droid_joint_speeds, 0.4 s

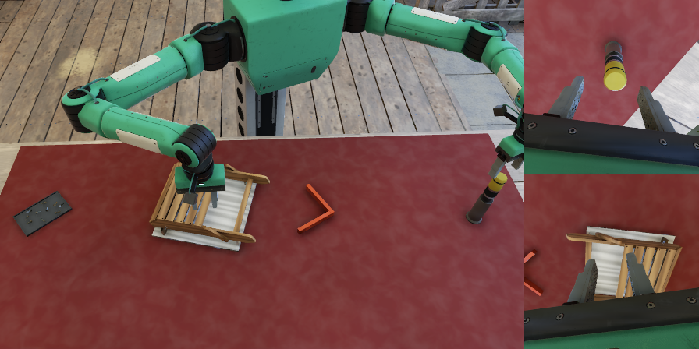R joints 89 73 -75 108 -86 102 54, 514 -433 254, 0 1 -100, -32 -95 -1, 38. L joints 91 41 -81 69 -93 100 -153, 721 347 238, -1 0 -100, 1 100 0, 69. Torso joints 580. Base. Camera 1150 -568 1136, -58 26 -77, 41 91 1

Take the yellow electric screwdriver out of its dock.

[0.00, 0.00, 0.00, 0.00, 0.00, 0.00, 0.00, 0.66, -0.04, 0.02, -0.01, 0.01, -0.02, -0.05, -0.01, 0.47, 0.000, 0.000, 0.000, 0.000]
